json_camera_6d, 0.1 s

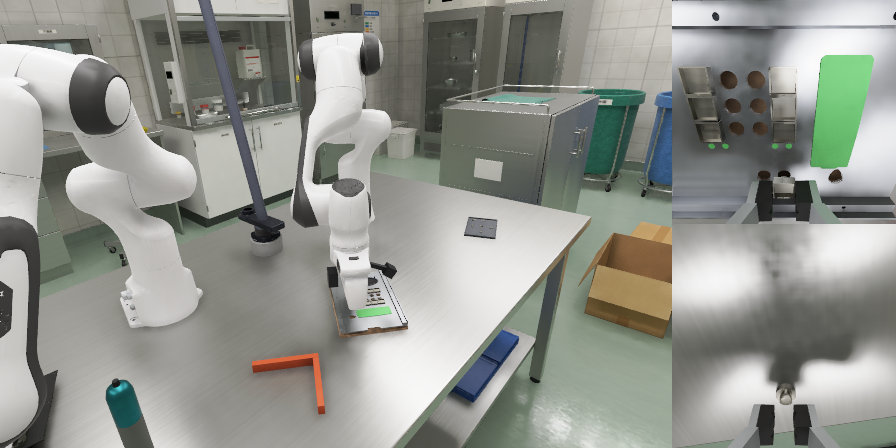R -494 414 501, 6 91 41, 56 31 -77, 14. L 35 176 953, 3 91 41, 13 40 -91, 15. Camera 585, -5 -91 -41
{"right": {"position": [-0.494, 0.414, 0.501], "rotation": [0.824, -0.274, 0.495, 0.563, 0.309, -0.767], "gripper": 0.014}, "left": {"position": [0.035, 0.176, 0.953], "rotation": [0.991, -0.081, 0.103, 0.127, 0.402, -0.907], "gripper": 0.015}}

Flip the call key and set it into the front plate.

{"right": {"position": [-0.492, 0.424, 0.505], "rotation": [0.828, -0.270, 0.492, 0.558, 0.308, -0.771], "gripper": 0.014}, "left": {"position": [0.033, 0.181, 0.955], "rotation": [0.992, -0.074, 0.102, 0.123, 0.403, -0.907], "gripper": 0.000}}
